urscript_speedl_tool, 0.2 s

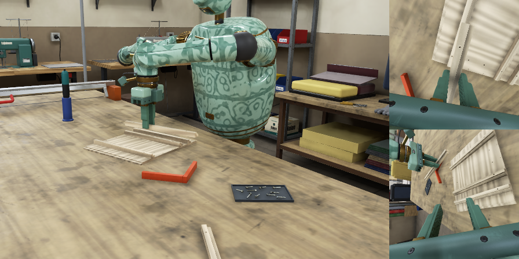R -174 236 1552, 19 56 -81, -61 71 35, 45. L -140 322 1233, 1 100 0, 50 0 87, 19. Base. Camera 439, 0 26 96, 100 -2 0

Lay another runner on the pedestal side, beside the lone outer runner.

speedl(in_tool([0.000, 0.000, 0.000, 0.00, 0.00, 0.00]), a=5) # right
rq_move(150) # right
speedl(in_tool([0.195, 0.064, 0.007, 0.00, -0.01, 0.10]), a=5) # left
rq_move(254) # left
set_base([0.000, 0.000, 0.00])
